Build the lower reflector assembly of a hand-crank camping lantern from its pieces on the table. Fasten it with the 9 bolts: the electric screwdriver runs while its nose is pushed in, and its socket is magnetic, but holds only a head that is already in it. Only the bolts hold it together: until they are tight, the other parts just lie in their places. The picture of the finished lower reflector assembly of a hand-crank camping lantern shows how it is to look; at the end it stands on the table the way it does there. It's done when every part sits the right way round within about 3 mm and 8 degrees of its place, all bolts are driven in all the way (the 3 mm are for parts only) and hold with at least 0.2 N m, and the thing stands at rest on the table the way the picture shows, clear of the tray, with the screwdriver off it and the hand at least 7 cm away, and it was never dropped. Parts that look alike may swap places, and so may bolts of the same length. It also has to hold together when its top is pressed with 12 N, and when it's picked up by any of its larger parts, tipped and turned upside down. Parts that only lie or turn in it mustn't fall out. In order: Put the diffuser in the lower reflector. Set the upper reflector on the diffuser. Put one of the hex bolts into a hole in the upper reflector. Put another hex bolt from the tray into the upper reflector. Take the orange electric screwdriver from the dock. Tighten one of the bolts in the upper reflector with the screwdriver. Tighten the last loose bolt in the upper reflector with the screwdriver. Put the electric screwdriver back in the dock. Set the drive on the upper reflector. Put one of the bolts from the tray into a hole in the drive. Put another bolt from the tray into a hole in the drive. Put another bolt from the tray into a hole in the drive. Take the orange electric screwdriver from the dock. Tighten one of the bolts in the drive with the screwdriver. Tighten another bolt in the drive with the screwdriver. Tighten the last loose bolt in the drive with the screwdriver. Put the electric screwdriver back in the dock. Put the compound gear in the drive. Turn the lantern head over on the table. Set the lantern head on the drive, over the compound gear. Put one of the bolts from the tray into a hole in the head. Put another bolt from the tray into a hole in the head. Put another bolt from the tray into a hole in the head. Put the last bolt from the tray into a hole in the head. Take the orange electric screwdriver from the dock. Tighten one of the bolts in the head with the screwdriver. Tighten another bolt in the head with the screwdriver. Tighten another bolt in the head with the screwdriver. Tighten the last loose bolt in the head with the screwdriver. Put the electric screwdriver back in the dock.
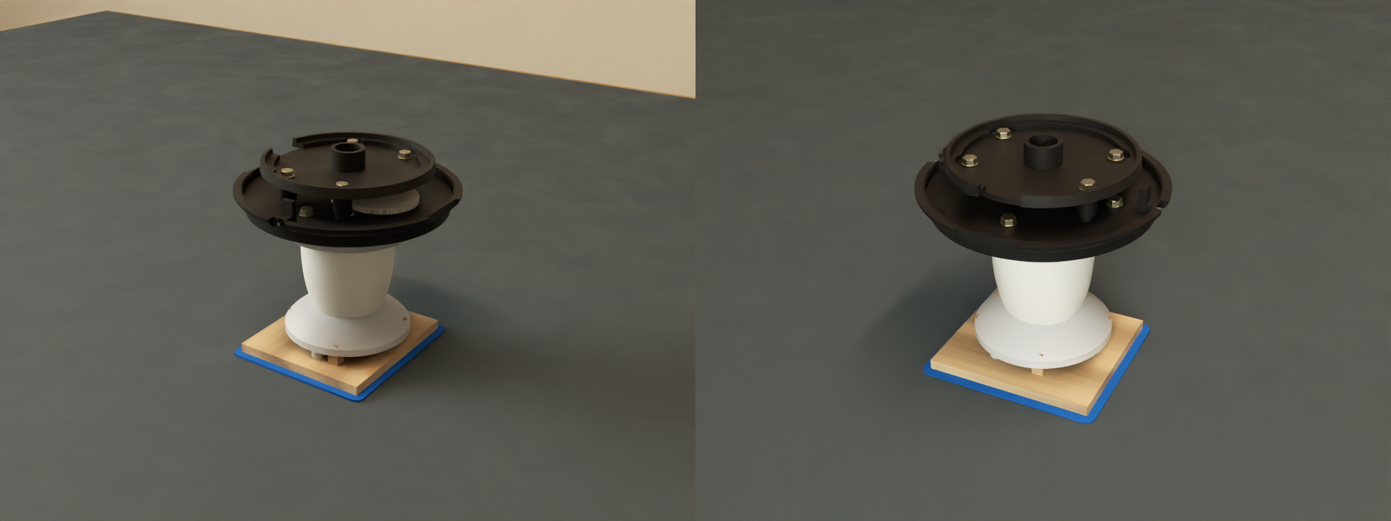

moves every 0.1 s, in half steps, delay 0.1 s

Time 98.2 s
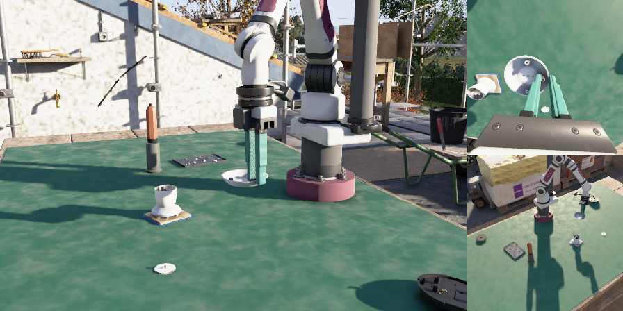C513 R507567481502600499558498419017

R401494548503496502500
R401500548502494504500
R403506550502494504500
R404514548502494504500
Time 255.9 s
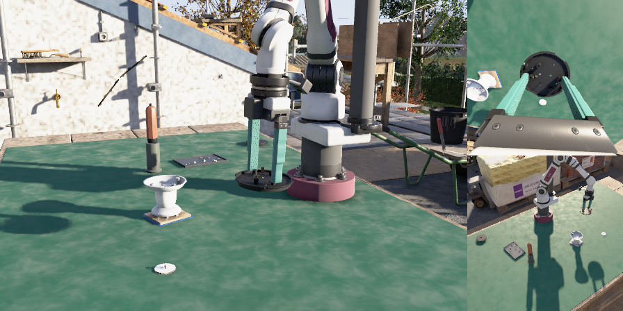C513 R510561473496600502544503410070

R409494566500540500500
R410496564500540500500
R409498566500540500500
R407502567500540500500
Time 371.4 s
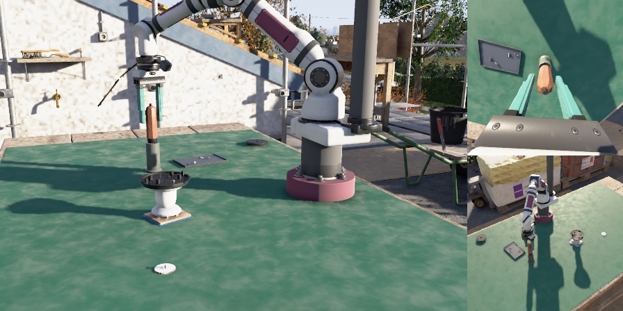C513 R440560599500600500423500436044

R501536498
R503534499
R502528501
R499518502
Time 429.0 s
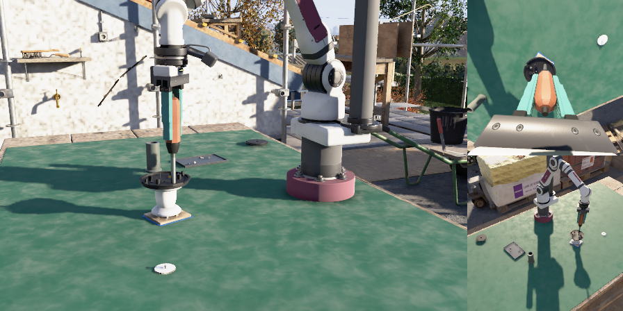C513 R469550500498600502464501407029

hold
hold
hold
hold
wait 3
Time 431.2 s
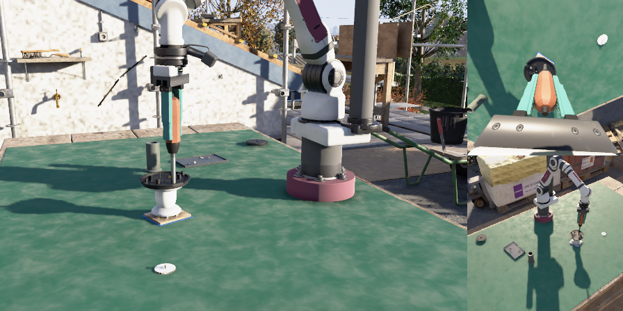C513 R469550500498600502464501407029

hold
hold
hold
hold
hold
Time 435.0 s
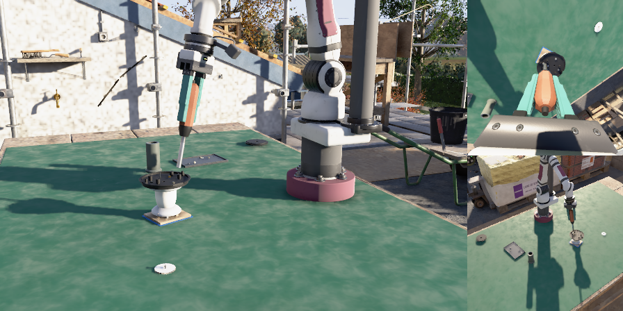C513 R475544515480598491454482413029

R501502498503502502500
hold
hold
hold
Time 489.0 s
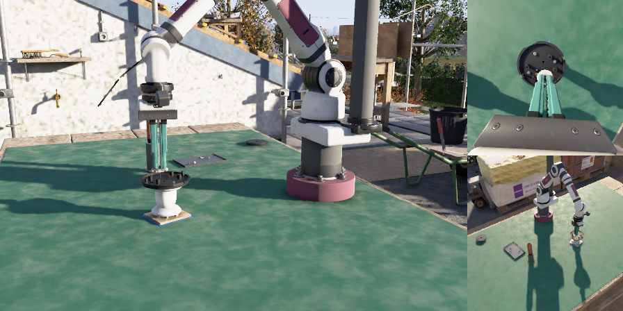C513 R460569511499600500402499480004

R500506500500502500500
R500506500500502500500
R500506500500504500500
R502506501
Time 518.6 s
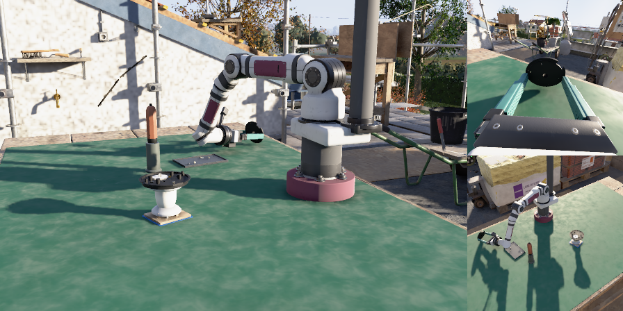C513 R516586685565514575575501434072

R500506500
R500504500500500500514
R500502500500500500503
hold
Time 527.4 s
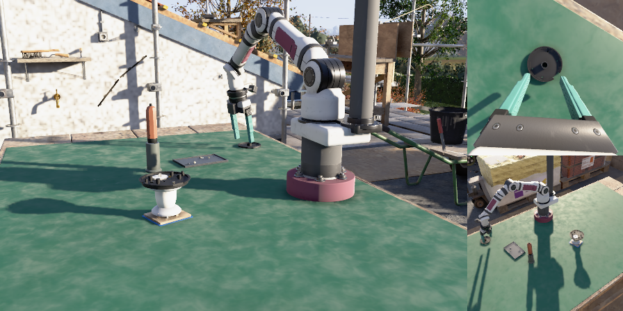C513 R508588676511599512560502420049

R518514520486542520500
R513516514491528513500
R507514507495516507500
R502510504498506503500
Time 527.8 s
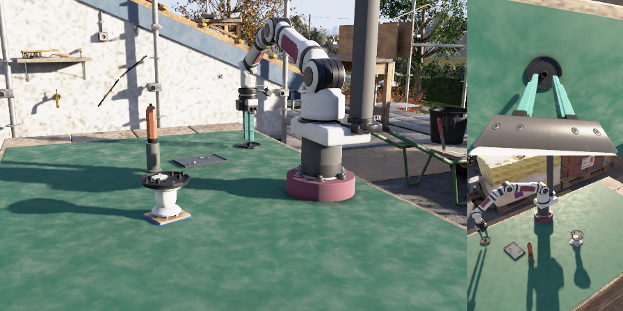C513 R512590680501600501537501407029

hold
hold
hold
hold
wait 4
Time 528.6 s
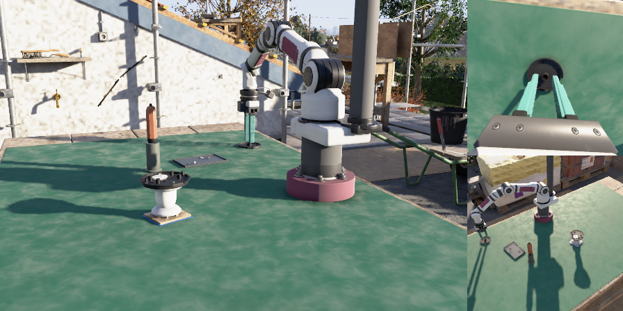C513 R512591680500600500535500406029

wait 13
R500502500
R498504499
R498508499
R500512500
R500512500
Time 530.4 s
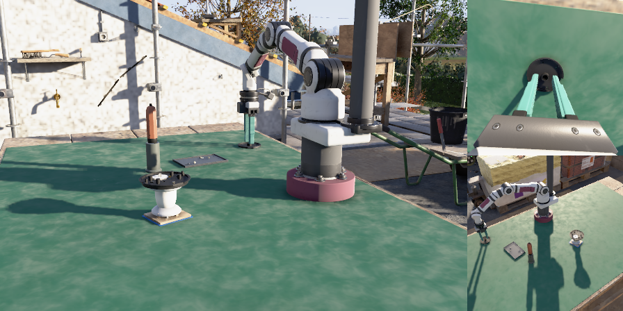C513 R511593680500600501535500407029

R500510500
R500506500
hold
R500500500500500500471
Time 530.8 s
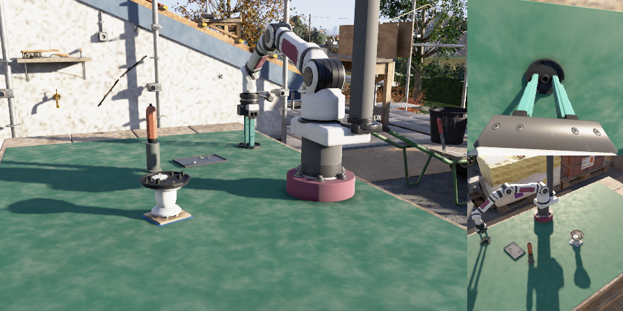C513 R511594680500600500535500406029

R500500500
hold
hold
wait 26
R500496500
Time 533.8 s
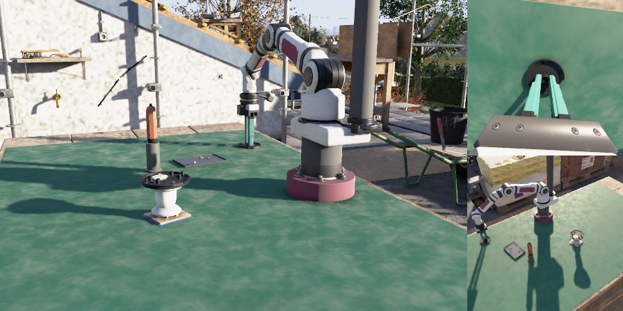C513 R511594680500600500535500406016

R499488497
R496474488500498500500
R494462474500496500500
R489450453498492499500
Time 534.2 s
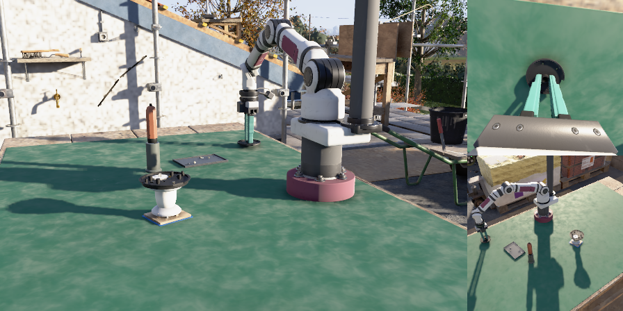C513 R511589677500600501537501407016

R482446431498490499500
R476448415497490501500
R475456405497490501500
R473464401496490499500
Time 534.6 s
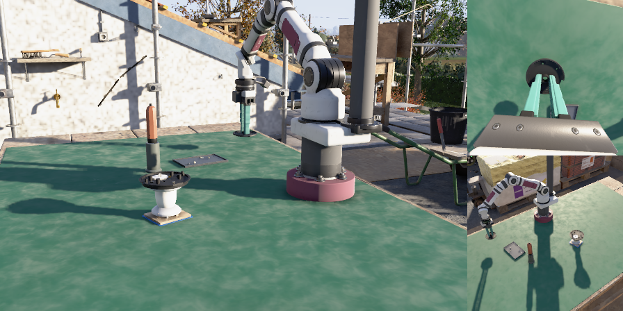C513 R506579661500600502543502410016

R473468399496490499500
R473470399496490499500
R473474399497490501500
R472478396497490501500
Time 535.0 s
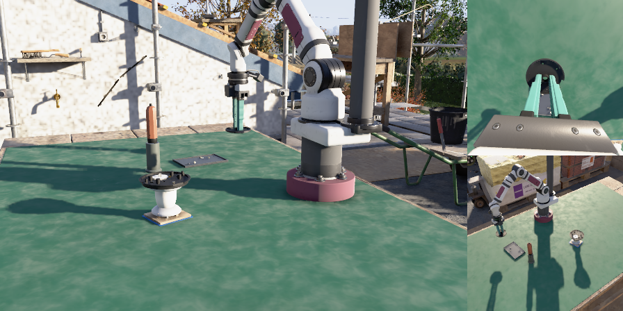C513 R500572640500600502550502413016

R472478396497490501500
R472480396496490499500
R471482397496490499500
R472484396497490501500
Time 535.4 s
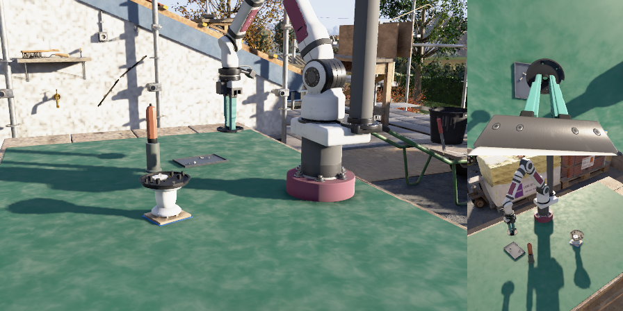C513 R494568618500600502556501417016

R472486396497490501500
R471486395497490501500
R471486395496490499500
R471486395496490499500
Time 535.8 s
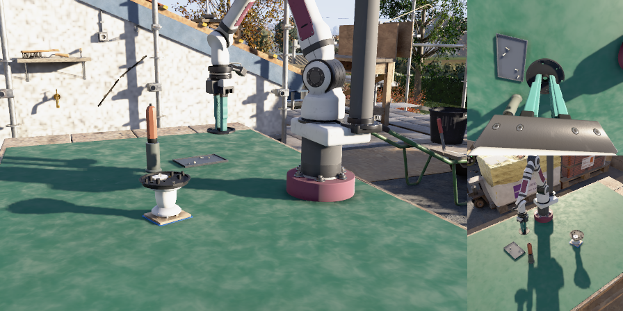C513 R488565596500600502562502422016

R469488394496492502500
R467490392496492502500
R468490391494490501500
R471492390496490499500
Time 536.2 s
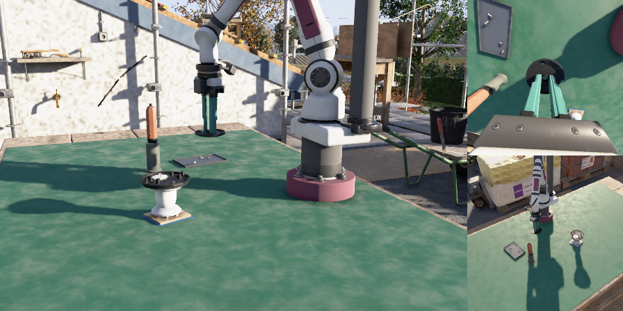C513 R482562574500600502567501426016

R472494393497490501500
R472496393496490502500
R470496392494490501500
R470496392494490501500
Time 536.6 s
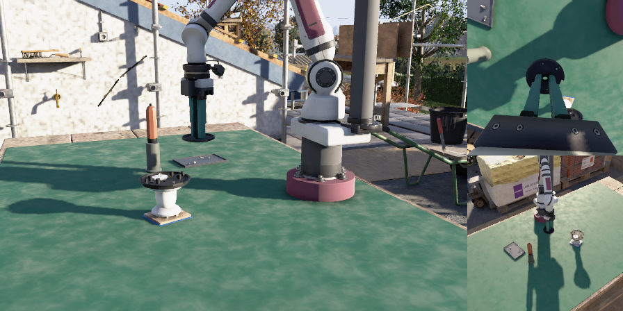C513 R476561552500600502572502431016

R470498392496490499500
R470500392497490501500
R470502392496490502500
R472508393496488502500
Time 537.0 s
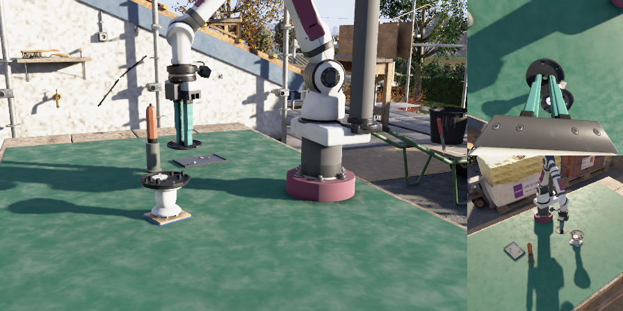C513 R470561530500600502577502437016

R474516397496488499500
R476522408496490499500
R480528423496490502500
R486528447
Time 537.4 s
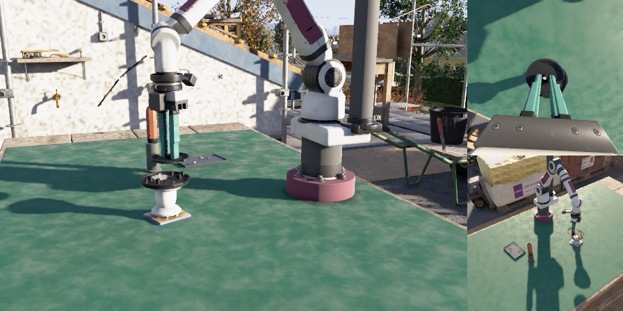C513 R465565511500600501582501443016

R490524469497496501500
R495514487
R499508494
hold
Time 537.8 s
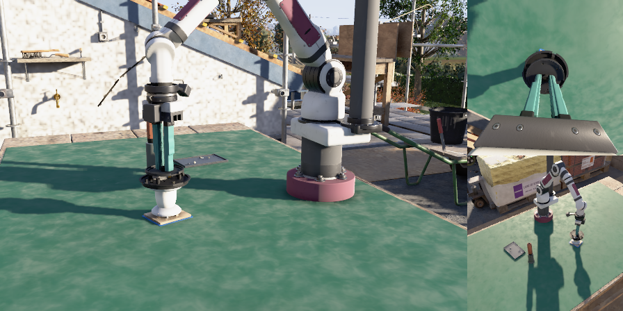C513 R464569507500600500583500445016

hold
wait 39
R499500502500498500500
hold
R500502500
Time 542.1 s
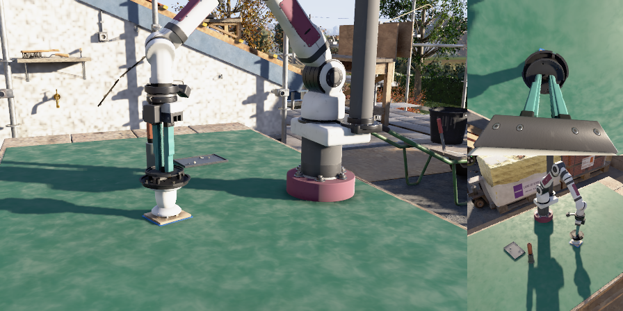C513 R463569507500600500584500445016

R500504500
R500506500
hold
R500504500
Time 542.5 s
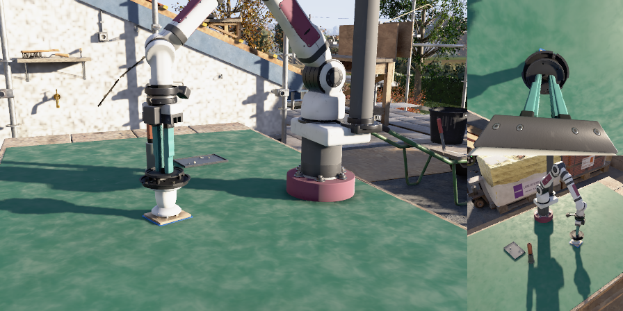C513 R463570507500600500584500445016

R502504501
hold
R500502500
hold
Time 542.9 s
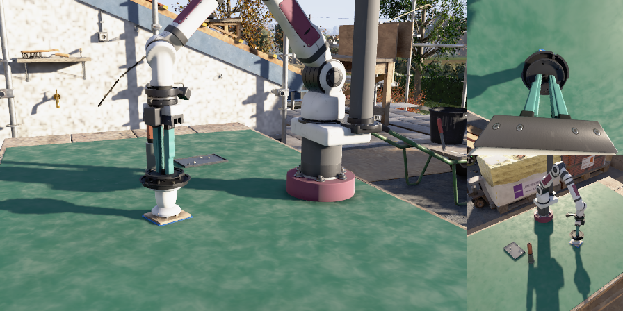C513 R464571507500600500584500445016

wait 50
R500500500500500500514
R500500500500500500510
hold
hold
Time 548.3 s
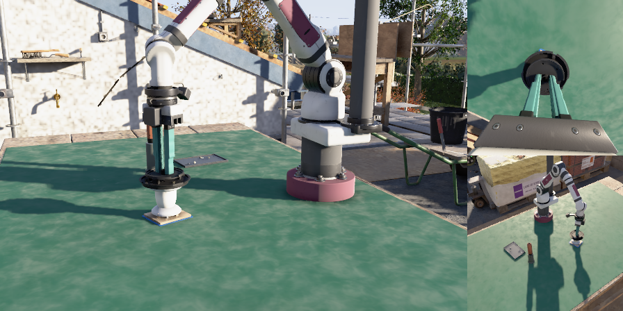C513 R463571507500600500584500445026

hold
R500494500
R502486501
R500472507500502500500
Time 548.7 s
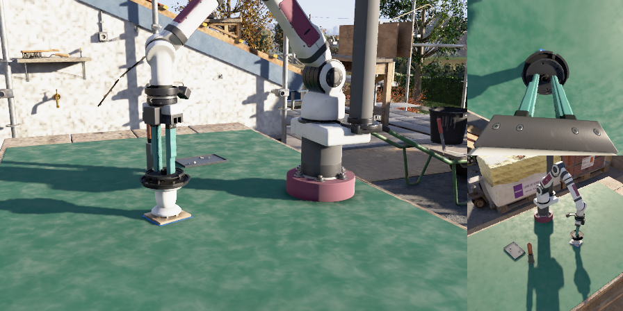C513 R464569507500600500584500445026

R500460517500504500486
R501454537499508497500
R503456563501510496500
R504466585501514496500
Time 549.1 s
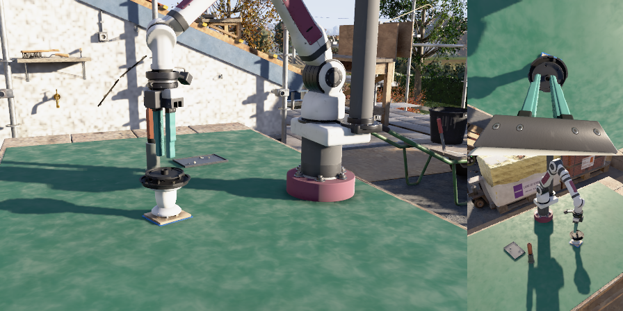C513 R464560515501600499581499441012

R503480602501516496500
R502496610501516496500
R505504613501516496500
R503510612501516496500
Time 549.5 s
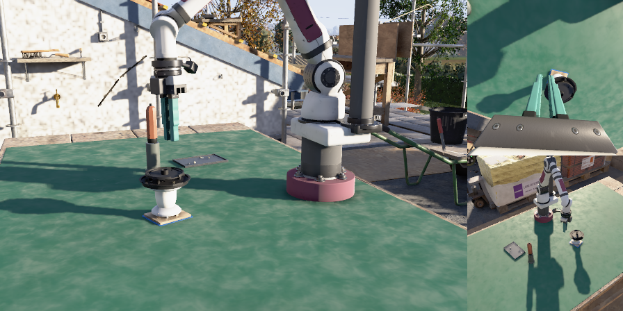C513 R465558537503600497573496432012

R501514612501516496500
R502518610501514496500
R504522610501514496500
R504524610501516498500
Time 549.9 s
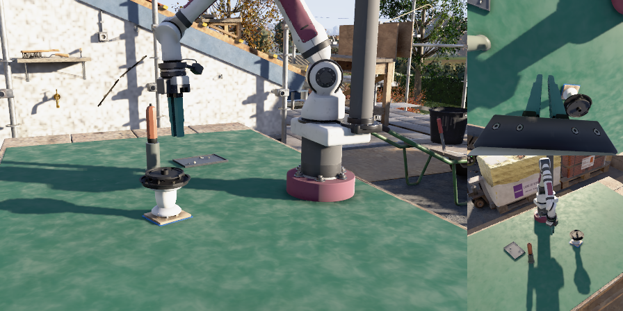C513 R465561560506600495565492425012

R502528610501516498500
R501532608499514497500
R502534606498514499500
R502538606500514500500
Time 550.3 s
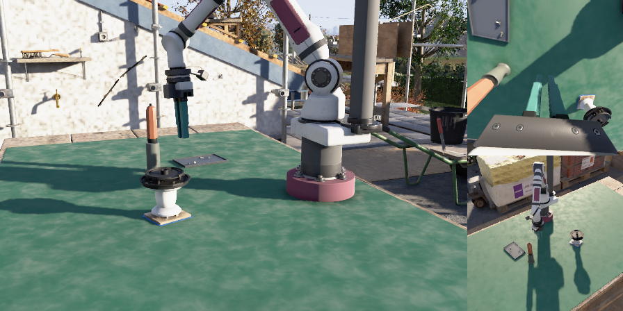C513 R466568582506599491557489418012

R502544603501514498500
R502550599499514497500
R502556596498516499500
R502564582500514500500
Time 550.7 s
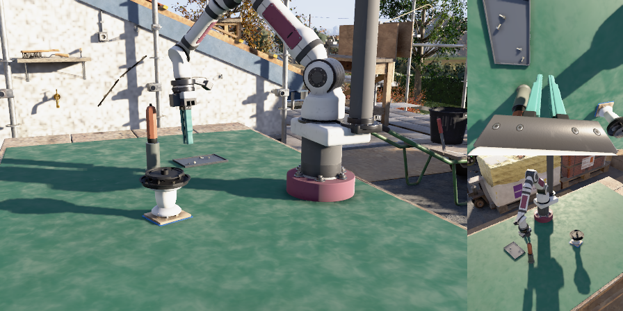C513 R467578603507599488547486413012

R501568566502512501500
R501560544502508501500
R501548527502506501500
R499530512
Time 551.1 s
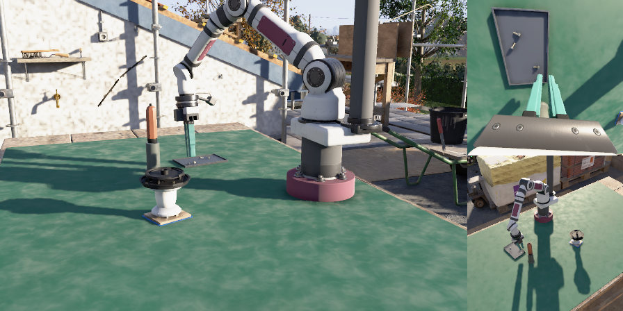C513 R467590613506599487541486410012

R499514504
R499504502
hold
hold
hold
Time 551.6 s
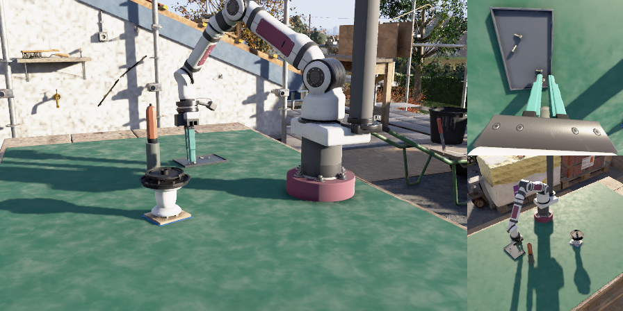C513 R467592613506599488541487410012

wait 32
R500502500
hold
R500504500500498500500
R497508501
R497510501
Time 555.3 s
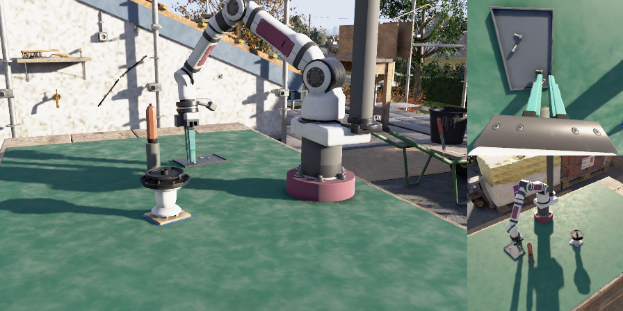C513 R467593613506599488542487410012

R500508500
R501506498
hold
hold
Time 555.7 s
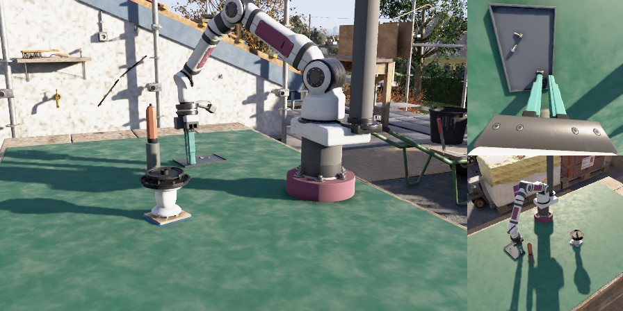C513 R466594613506599488542487410012

R500502500498500499489
hold
hold
hold
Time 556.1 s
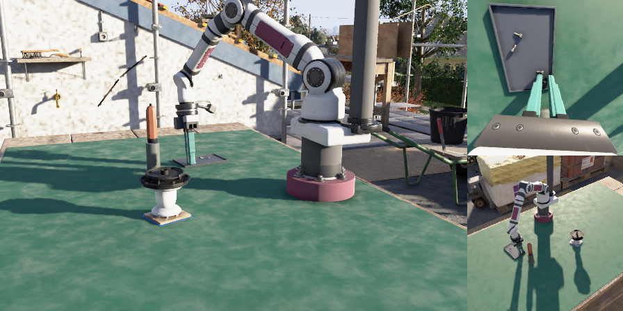C513 R466594613506599487542486410011

hold
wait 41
R500500500
R501494498
R499482494499504502500
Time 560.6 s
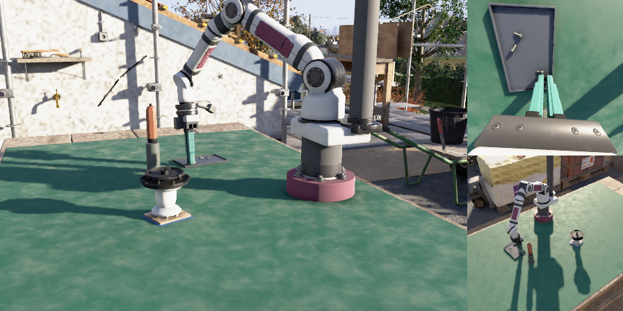C513 R466594613506599487542486410006

R497466486496512502500
R496452471491520503500
R495442451484528501500
R492438431477536501500
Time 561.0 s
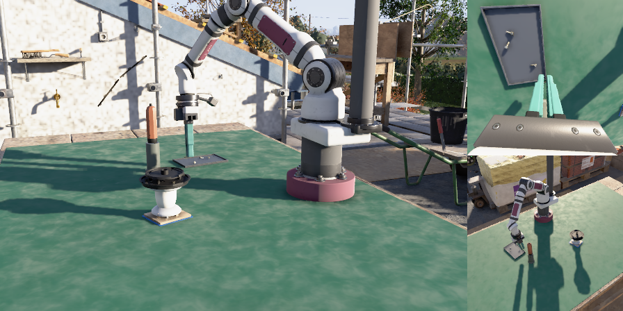C513 R466584607502598481529482406006

R490442413471540497500
R490448401466540493500
R492454395464538492500
R492460392461538490500
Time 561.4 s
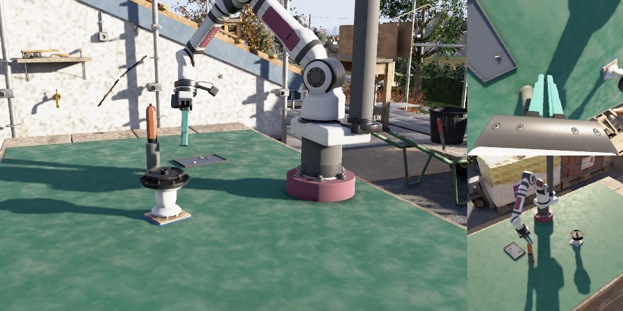C513 R463573588497592462501462408006

R491466389459536486500
R492468388458534483500
R492470388458532480500
R492474388455530477500
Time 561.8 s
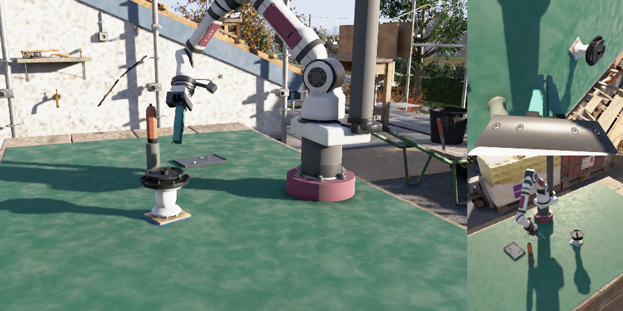C513 R462566564494579439474439425006

R492476388456530472500
R492478388456528469500
R493480386455526467500
R493484386456524462500
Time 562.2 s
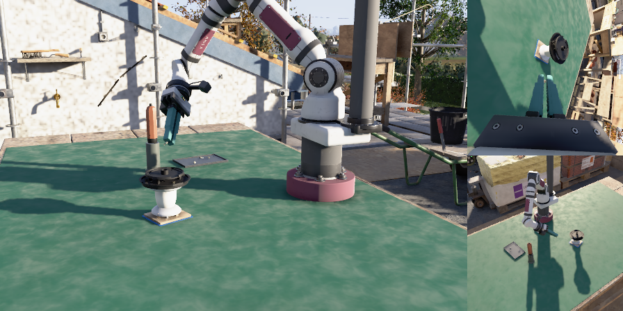C513 R460561541494558419446430454006

R492486388456522458500
R491492389457520456500
R492502395458520452500
R493514405461520451500
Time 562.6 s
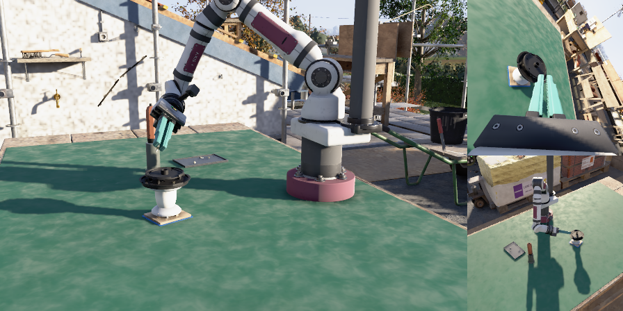C513 R458560517496533406420442483006

R492522424466520455500
R494524445474516463500
R497524469485510475500
R499518484493506485500
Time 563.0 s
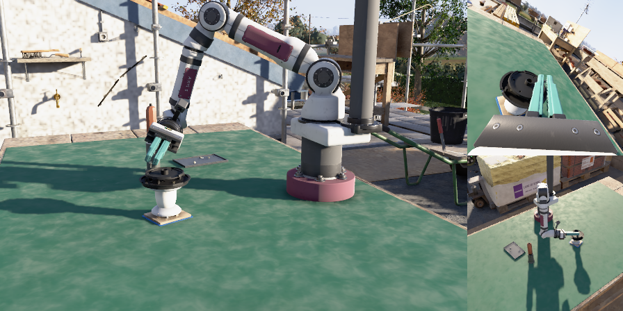C513 R457564505492516402407464501006

R499510494
hold
R500502500
hold
hold
